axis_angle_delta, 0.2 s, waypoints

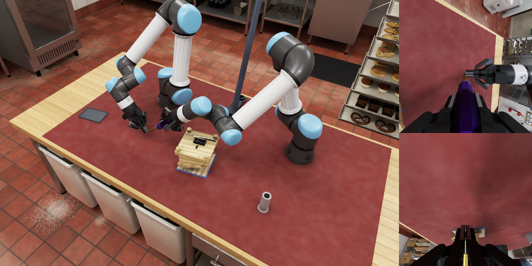R 419 -319 100, -1 60 -80, -100 0 1, 1. L 419 -175 210, 0 -72 -69, 0 -69 72, 30. Camera 1221 484 1143, -62 -36 -70, -52 86 2

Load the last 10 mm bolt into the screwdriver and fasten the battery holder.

right position: 0.0 0.4 0.4; rotation: 1.00 0.05 -0.02 0.3; gripper: 0.0
left position: 0.0 -0.1 -0.1; rotation: -0.93 -0.32 0.17 0.3; gripper: 2.0
